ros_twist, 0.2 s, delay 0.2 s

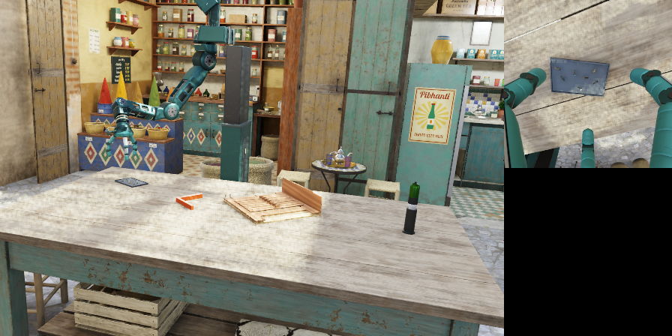R 336 421 145, 0 0 -100, 65 -76 0, 119, tips 0 -68 153, 59 34 153, -59 34 153. Base. Camera -733 2298 605, 21 -95 -23, -97 -23 5

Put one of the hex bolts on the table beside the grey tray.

twist: {linear: {x: -0.062, y: -0.043, z: -0.114}, angular: {x: 0.01, y: 0.00, z: 0.15}}
gripper: {position: 0.119}
thumb: {thumb_x: 0.000, thumb_y: 0.000, thumb_z: 0.000}
index: {index_x: 0.000, index_y: 0.000, index_z: 0.000}
middle: {middle_x: 0.000, middle_y: 0.000, middle_z: 0.000}
cmd_vel: {linear: {x: 0.000, y: 0.000}, angular: {z: 0.00}}
